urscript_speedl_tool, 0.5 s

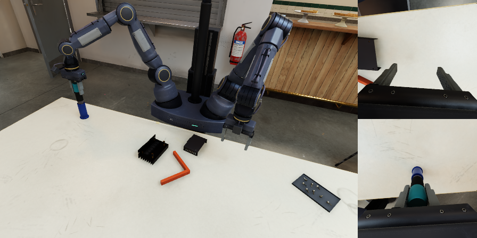R -497 499 917, 0 100 0, -94 0 33, 34. L 273 551 631, 0 100 -1, 87 -1 -50, 92. Base. Camera 1420, 3 57 82, 100 -6 0

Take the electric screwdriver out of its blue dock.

speedl(in_tool([-0.001, 0.001, -0.075, 0.00, 0.00, 0.00]), a=5) # right
rq_move(200) # right
speedl(in_tool([0.000, 0.001, -0.075, 0.00, 0.00, 0.00]), a=5) # left
rq_move(41) # left
set_base([0.000, 0.000, 0.000])
